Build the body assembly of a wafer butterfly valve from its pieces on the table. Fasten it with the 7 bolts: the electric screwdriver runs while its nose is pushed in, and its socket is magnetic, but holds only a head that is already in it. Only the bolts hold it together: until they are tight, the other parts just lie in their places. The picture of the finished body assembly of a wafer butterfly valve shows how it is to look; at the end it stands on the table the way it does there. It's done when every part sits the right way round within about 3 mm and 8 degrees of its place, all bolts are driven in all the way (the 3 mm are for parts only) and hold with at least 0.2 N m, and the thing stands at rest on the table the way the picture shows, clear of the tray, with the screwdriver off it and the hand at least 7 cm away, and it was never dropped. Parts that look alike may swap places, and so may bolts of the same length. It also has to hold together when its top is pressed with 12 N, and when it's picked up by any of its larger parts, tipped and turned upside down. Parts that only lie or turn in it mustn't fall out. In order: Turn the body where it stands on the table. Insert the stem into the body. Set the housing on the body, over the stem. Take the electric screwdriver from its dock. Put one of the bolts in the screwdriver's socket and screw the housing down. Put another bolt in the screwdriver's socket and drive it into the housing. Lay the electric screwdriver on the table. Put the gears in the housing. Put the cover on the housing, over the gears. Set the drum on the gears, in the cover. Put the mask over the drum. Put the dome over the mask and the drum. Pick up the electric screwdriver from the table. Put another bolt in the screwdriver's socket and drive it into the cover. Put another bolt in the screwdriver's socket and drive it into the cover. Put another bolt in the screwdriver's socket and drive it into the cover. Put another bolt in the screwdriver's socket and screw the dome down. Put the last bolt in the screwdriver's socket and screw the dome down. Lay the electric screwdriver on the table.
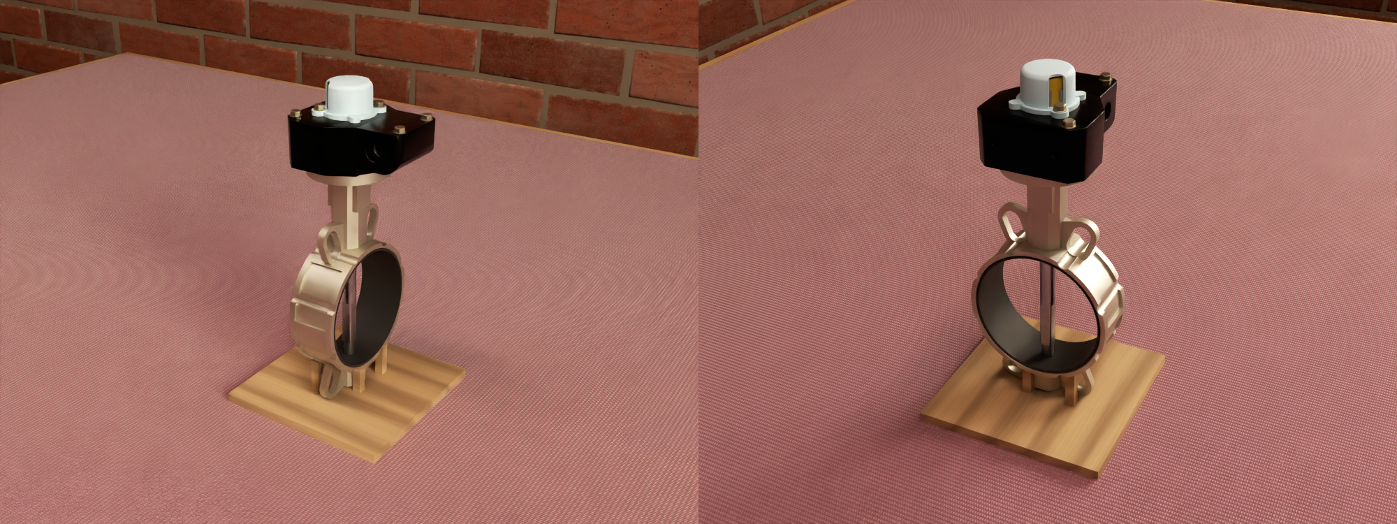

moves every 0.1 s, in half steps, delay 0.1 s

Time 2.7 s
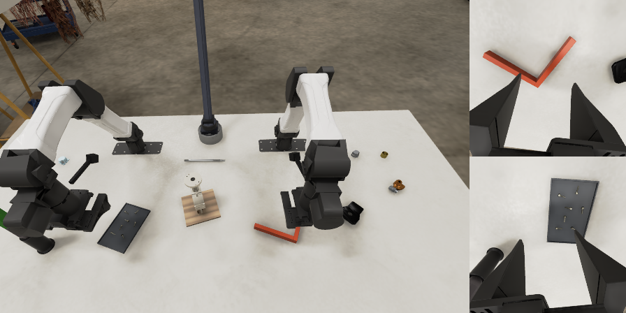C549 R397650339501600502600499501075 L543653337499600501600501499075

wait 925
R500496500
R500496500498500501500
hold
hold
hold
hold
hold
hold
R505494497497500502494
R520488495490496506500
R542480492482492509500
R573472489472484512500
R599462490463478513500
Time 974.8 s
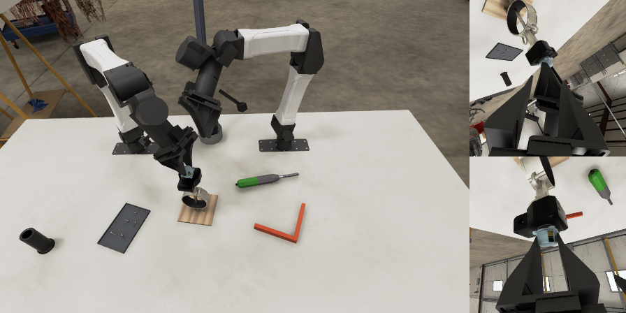C549 R470621351562572469538508592026 L478612370466559427541439432042

R485512506
R488512507
hold
hold
hold
hold
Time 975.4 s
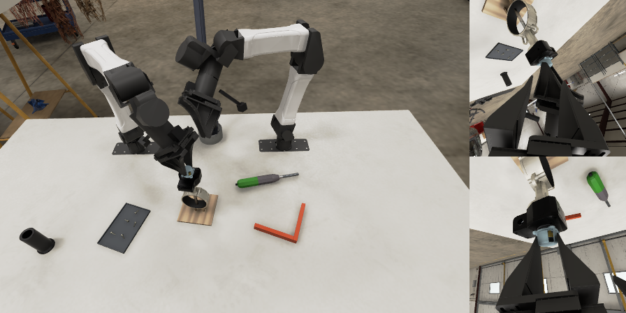C549 R469621351562573470536508593026 L478612370466559427541439432042

hold
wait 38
R496510505506496506500
R508508505504490502500
R508508509503488501500
R503510517502488499500
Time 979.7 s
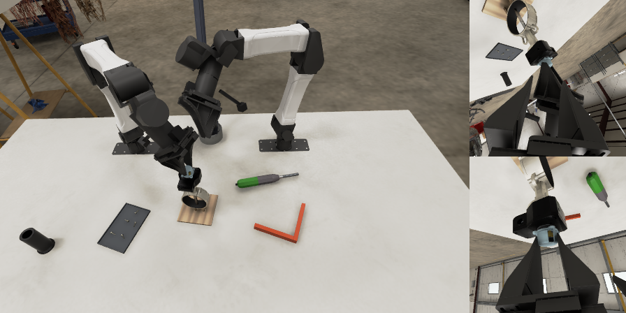C549 R469621351562573471535508593026 L478612370466559427541439432042

R495514519504494500500
R486518515506502499500
R477518509504510500500
R471512499503516501500
R480520493504518502500
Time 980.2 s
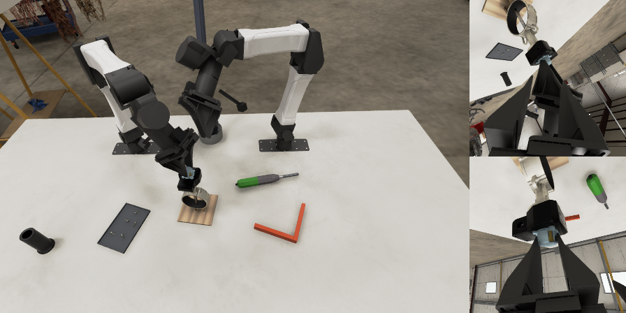C549 R469623351563572471534509594026 L478612370466559427541439432042

R492532491506518506500
R500530496507514508500
R505522504507508508500
R497518511506502506500
R487516513503496505500
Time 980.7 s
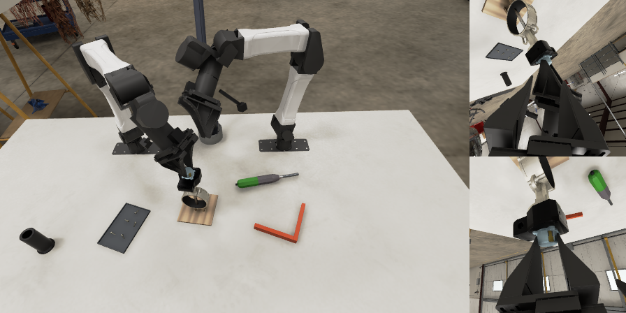C549 R470623351562572469538508592026 L478612370466559427541439432042

R486518515505492504500
R490522518509488507500
R494522513509486507500
R495520508507488508500
R495520503509494507500
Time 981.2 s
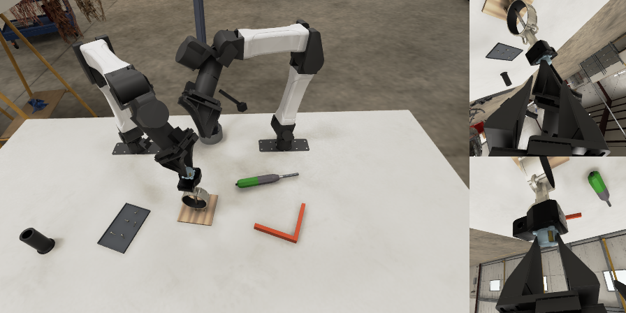C549 R470623351563571469535509593026 L478612370466559427541439432042

R491522501511502507500
R486518499510508506500
R480512498505512504500
R483510503502510503500
R489510509502508503500
R493510511502504503500
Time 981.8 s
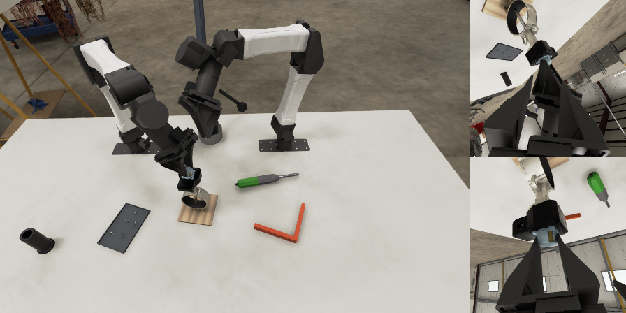C549 R469623351563572470535508593026 L478612370466559427541439432042

R493512511502504503500
hold
hold
hold
hold
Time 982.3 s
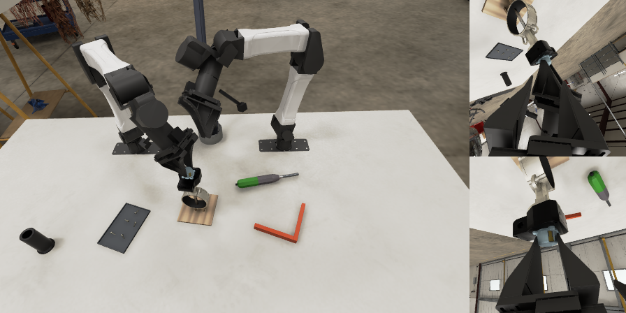C549 R470623351563571469536509593026 L478612370466559427541439432042

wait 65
R491510508
R496502505501502502500
R501496502500500500519
R500494500499500498500
R502494499
hold
hold
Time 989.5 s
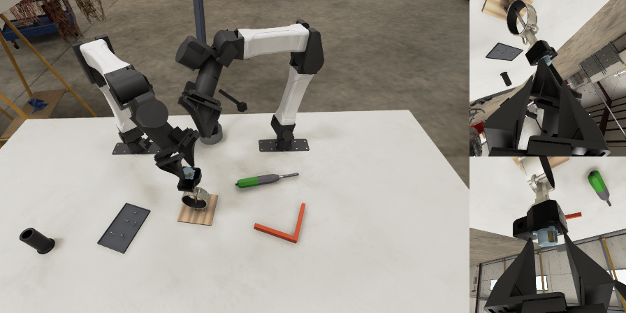C549 R470622351563571469536509593045 L478612370466559427541439432042

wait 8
R497488502
R486468508499498498500
R476448514498496497500
R473436516
R474428515495498496500
R476432514
R479442515495498496500
hold
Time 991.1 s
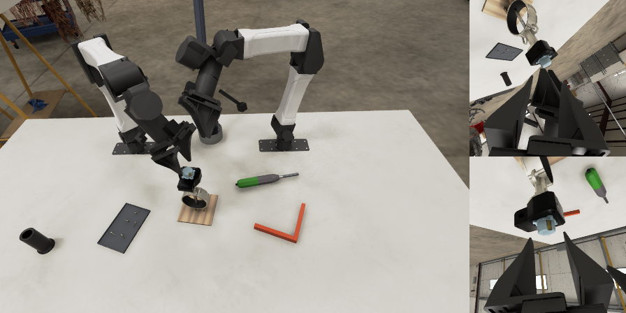C549 R467617352564571469536509593045 L478612370466559427541439432042

hold
R488476507
hold
hold
R493474504495498496500
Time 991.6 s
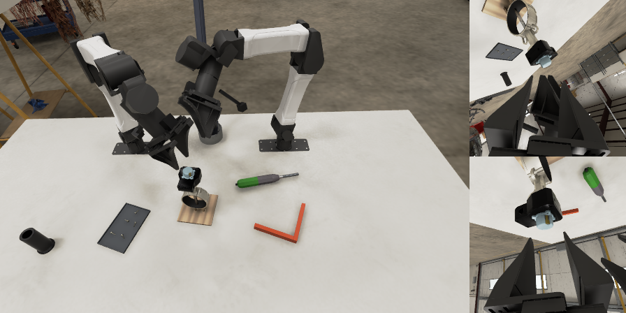C549 R466614353563571469536509593045 L478612370466559427541439432042

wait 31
L502498499500500500500
hold
hold
hold
L505506501502502496506
L513528502508504486500
L523552503512506474500
L534570503519508465500
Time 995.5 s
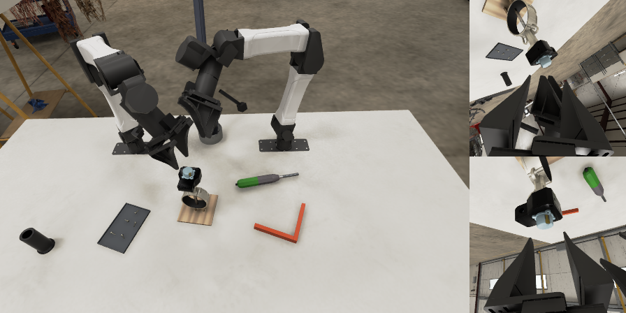C549 R466614353563571469536509593045 L478612370466559427541439432048

L548590502524508455500
L558602500530508449500
L565608503534510447500
L573608505536508448500
L579608507539508449500
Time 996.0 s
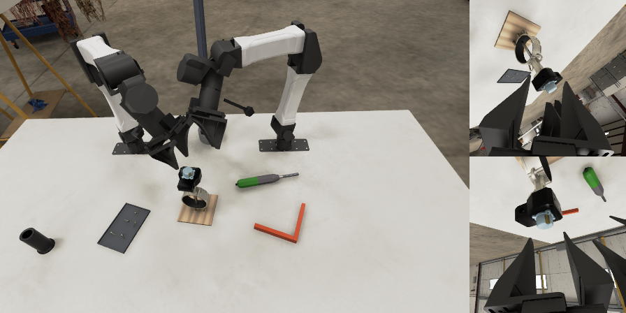C549 R466614353563571469536509593045 L484622369476571433529440426048

L582606509543508451500
L585602510546506452500
L588598515549506454500
L590594518552504458500
L592588522555504463500
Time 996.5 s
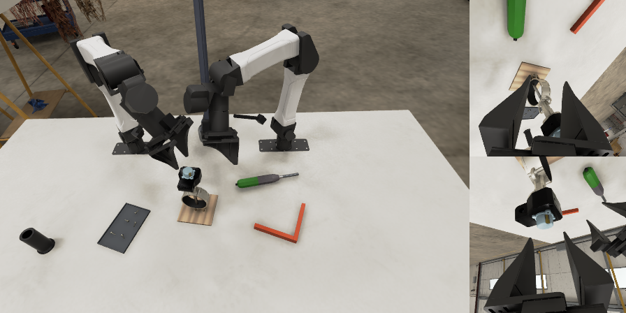C549 R466614353563571469536509593045 L498639368497587452514452413048

L593582526558502468500
L591574532558500472500
L587570537559500479500
L581566542560498483500
L572564543558498488500
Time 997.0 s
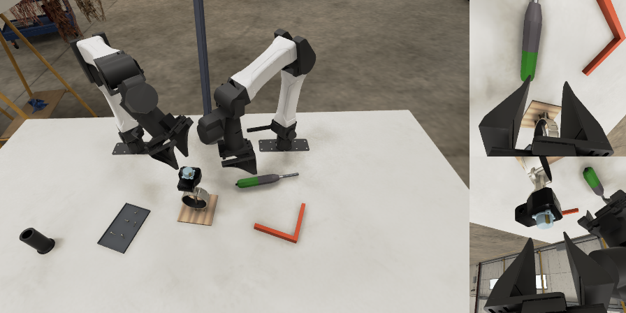C549 R466614353563571469536509593045 L512650370512596475511473404048

L557566536548498495500
L541566529539500500500
L529562525529502501500
L517556518
L509548511513504502500
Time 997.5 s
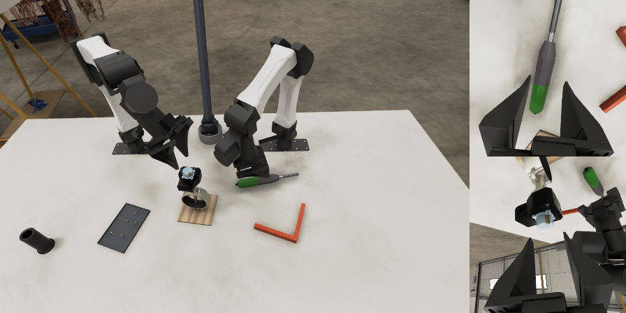C549 R466614353563571469536509593045 L523660375517599500514497401048

L504538507
L502530503
L501520502
L500508500500500500500
L500502500498500501500
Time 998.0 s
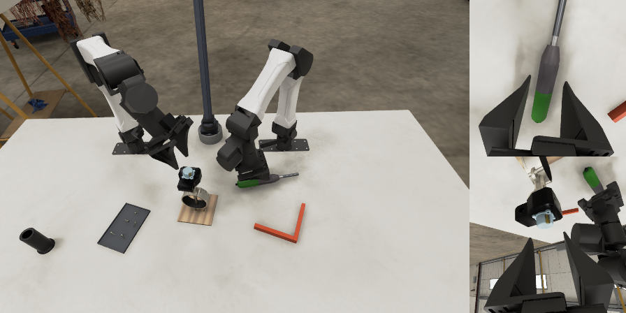C549 R466614353563571469536509593045 L524665376517599503512501401048

L500500500
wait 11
L502504499
L506516499500498500500
L510528501502496499500
L513538502502498499500
L514544501
L515546498501500497500
L514546496500502496500
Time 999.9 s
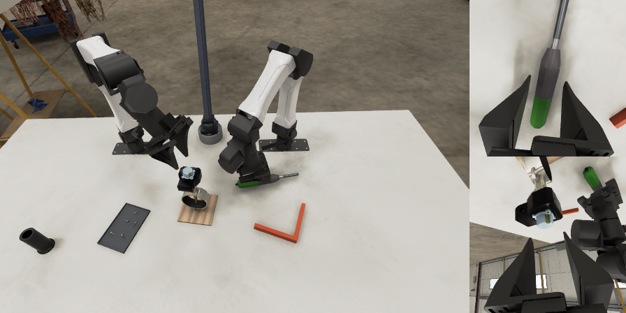C549 R466614353563571469536509593045 L525668376517599504513501401048

L511544496
L512540497
L512534497
L511528498
L511520498501500497500
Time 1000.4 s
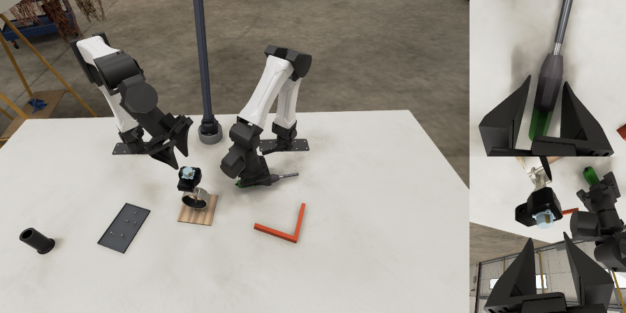C549 R466614353563571469536509593045 L526674377517598504513501401048

hold
L505506497499500498500
L501500497500500500500
L499500498
hold
L499500498498500501500
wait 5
L501500497500500500460
L501500497500500500460
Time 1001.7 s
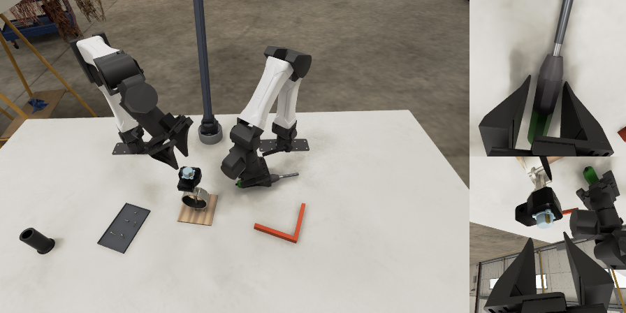C549 R466614353563571469536509593045 L525675377517599503513501401048

L501500497500500500464
hold
L499500498
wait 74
R496486505 L502488499
R499494503499500498500 L506460499498500497500
R502498499 L502438499497502499500
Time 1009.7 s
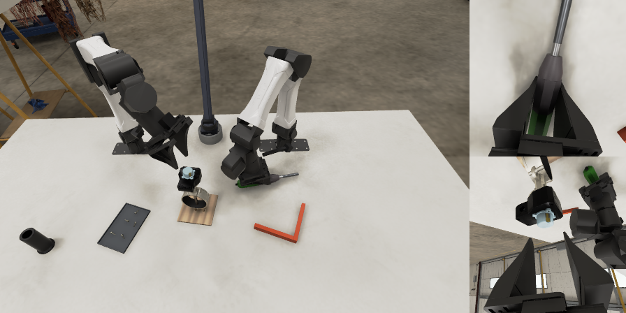C549 R466614353564570468536509593045 L526674376517599503513501401030

R500498500 L488420500499506505500
R500496500 L466410494497510518500
L441414486493516532500
L428426485493520539500
L424440485491520540500
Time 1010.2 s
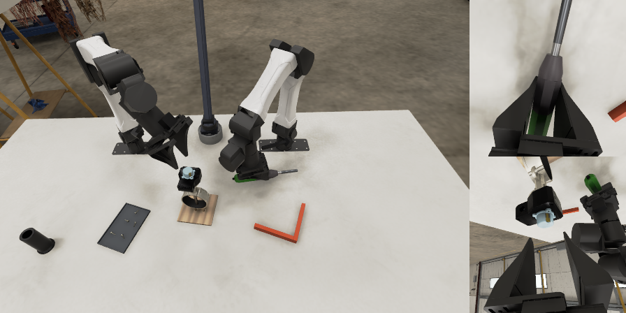C549 R466614353564571468536509593045 L522665375511599501510500401030

L424450482491520540500
L425456480489518539500
L420454475487520540500
L406446475484522547500
L393436473482528555500
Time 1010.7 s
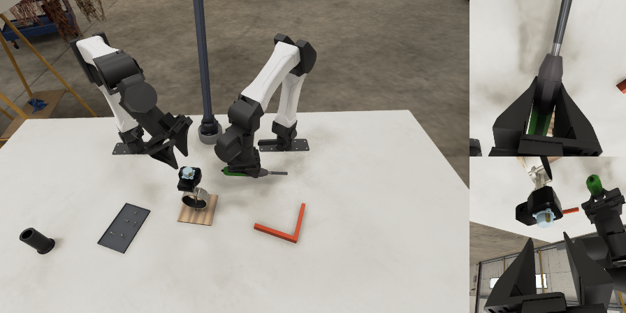C549 R466614353564571468536509593045 L512661374493600500502500400030

L381426473479530562500
L376418476478534564500
L373410478476536565500
R490498492498502504493 L371404484476538565500
R470506474496506509500 L373396487474538566500
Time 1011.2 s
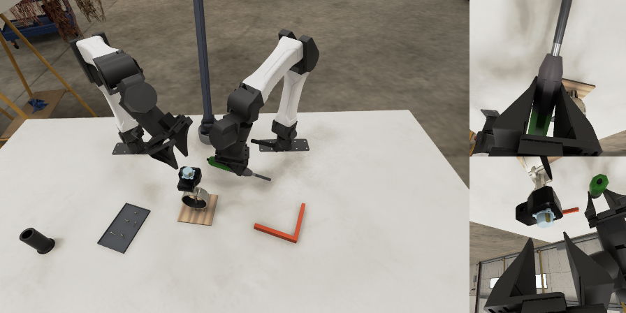C549 R466614353564571468536509593045 L498654372468595497489493401030

R447512450494510517493 L376388490473540568500
R424520427493514523500 L380378495471540569500
R407532411492518530493 L383370500471542569500
R398546407494516534500 L385362503468542568500
R393560415499514540493 L390354510467544569500
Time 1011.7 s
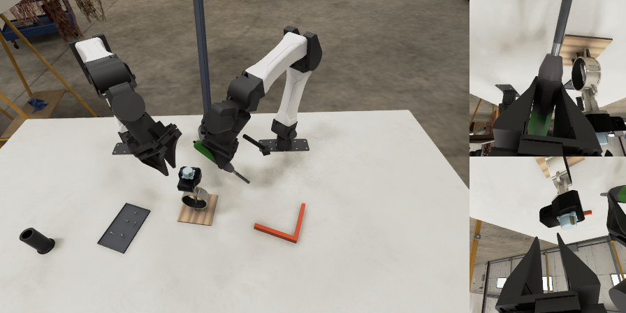C549 R457616344556574462542514590027 L484644373444583498475482405030

R388570422504512542500 L394348514467544569500
R391572435508508542493 L404348518466542567500
R400572453512506539500 L415354518467538562500
R410570470514502536500 L425360519469534558500
R421566482515500533500 L434368518471532552500
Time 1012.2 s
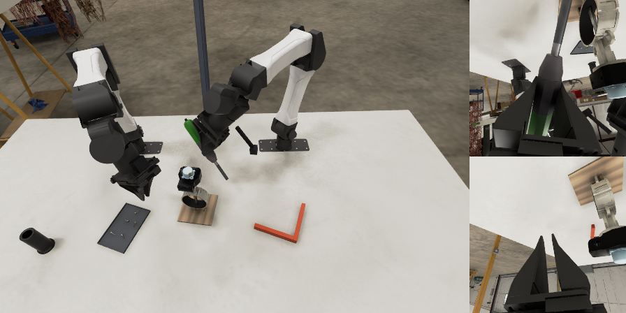C549 R440629332537585462545520587013 L473632376427568503465466413030

R419568485517498532500 L438364521471532552500
R406576484521498534500 L439352527467534557500
R390588484525498538503 L438336537465538563500
R377598489531498540500 L442320547461542567500
R371604498534494541496 L446308553460544570500
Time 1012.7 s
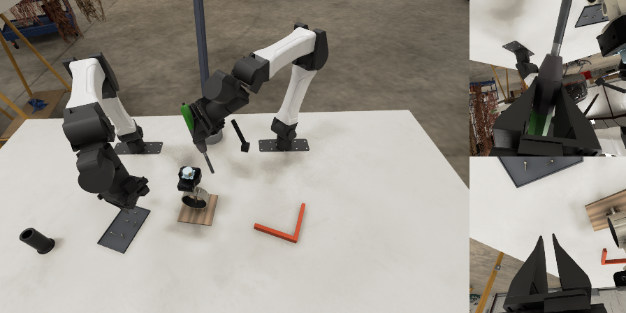C549 R427639328522592469543519588016 L467622380418556509460455420030

R373604506537490538500 L453304558459546571500
R385606510535488535500 L462304565459546571500
R402612507529488529500 L471308569458546570500
R425612507525488522500 L480314572458544567500
R449604507519490517500 L488322570459542564500
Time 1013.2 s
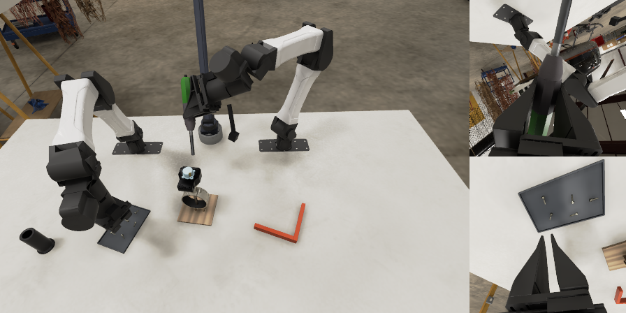C549 R408656327505599485539511592011 L463605388409537519460437434030

R469590502 L494334564461536560500
R481576500506494506500 L499348557465530554500
R487564498503496505500 L501364548468526547500
R489552497 L501378541470522543500
R489544497 L502388534
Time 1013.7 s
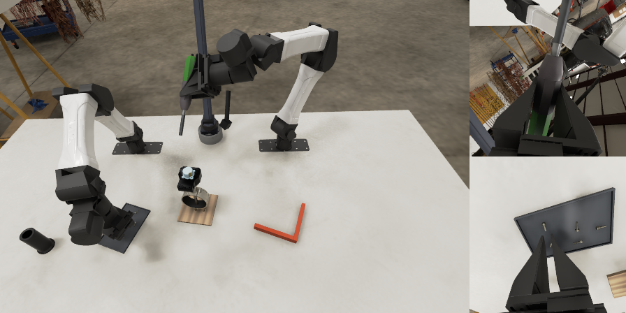C549 R404668329501600493535506593011 L462593396408525529463425445030

R488536500502498503500 L500398528
R492524498 L501412521479512531500
R498506497500498500500 L498432513484508524500
R501498495497500499500 L498442508487506522500
R502496496 L499444505
hold
hold
hold
R500498496
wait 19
R500500496
R498510492499504498500
R498522492501508495500
R497532495502508496500
R497538499504508495500
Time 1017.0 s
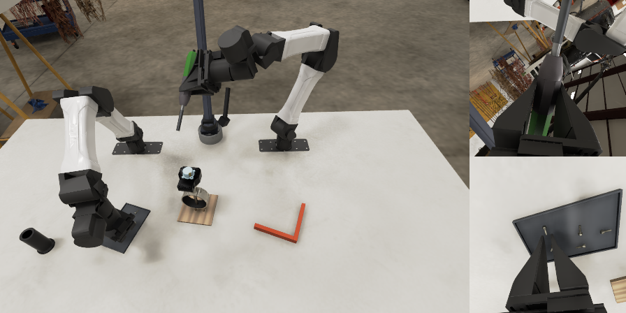C549 R404670329501600492535507593011 L462591397408523530463424447030

R497542502
R497540502
R496538505
R499536505
hold
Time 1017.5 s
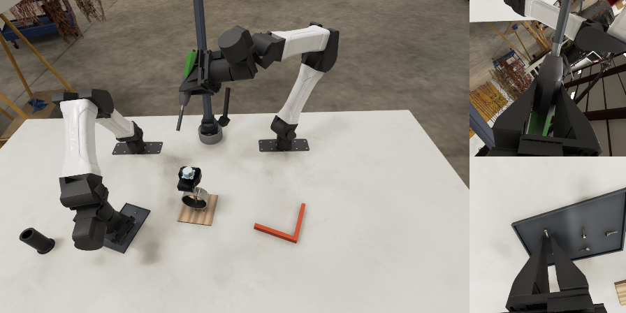C549 R404673328503600492536506593011 L462591397408523530463424447030

R497526507504504500500
R498512501503502501500
R499500498499500503500
R499496498
hold
R498498497498500501500
R498498497
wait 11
R499498498
R502498499500500500500
R502500499
R501502502
R501502502502500499497
hold
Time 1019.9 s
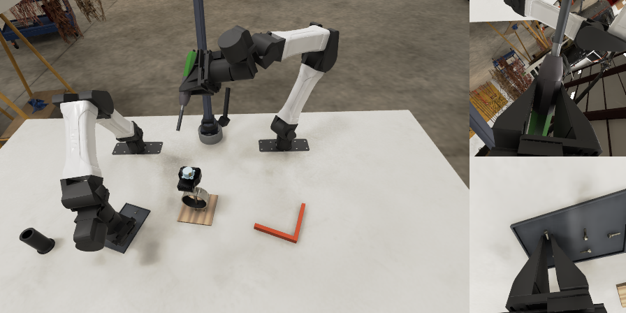C549 R404674328502600492536507593011 L462591397408523530463424447030

R501502502502500499497
hold
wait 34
R500494500500500500500
R499466498497500499500
R500438500496502498500
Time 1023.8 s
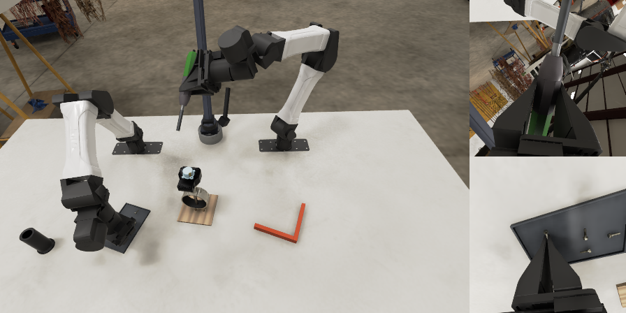C549 R404674328503600492536506593002 L462591397408523530463424447030

R509420504496508493500
R522406506495516487500
R538404512495524480500
R550410521496532474500
R558426531500540469500
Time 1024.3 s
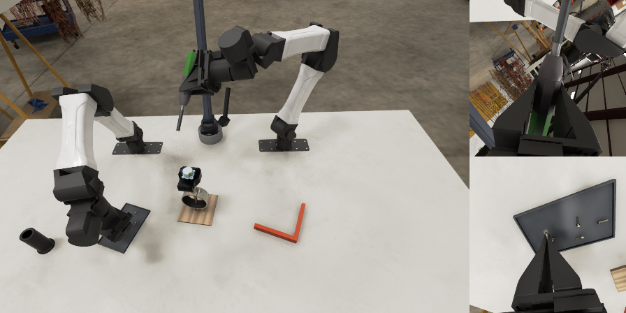C549 R406665329506599491541506591002 L462591397408523530463424447030

R561442540507544468500
R566458552513548467500
R567466558517548466500
R570466554517550466500
R571464553518550464500
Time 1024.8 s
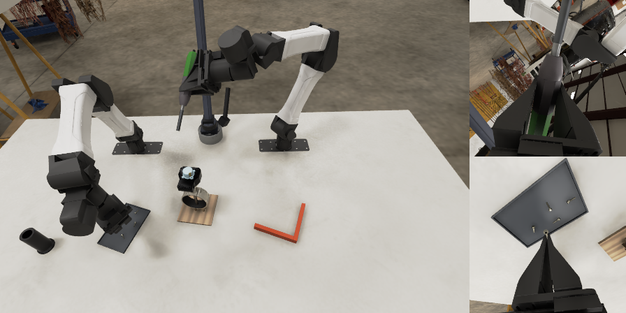C549 R414659334519598493561494579002 L462591397408523530463424447030

R571464553521548464500
R572464555523548465500
R572462555523546465500
R573462552524546467500
R573460545522546463500
